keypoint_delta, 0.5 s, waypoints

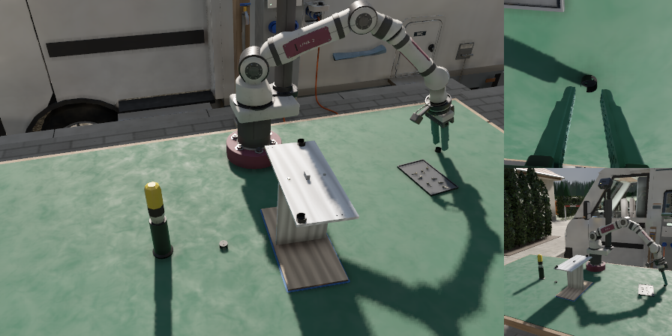R 586 716 1136, 32 94 12, -34 0 94, 29. Camera 745, 0 58 81, 100 0 0

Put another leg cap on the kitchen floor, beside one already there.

R501513501500500498502500499
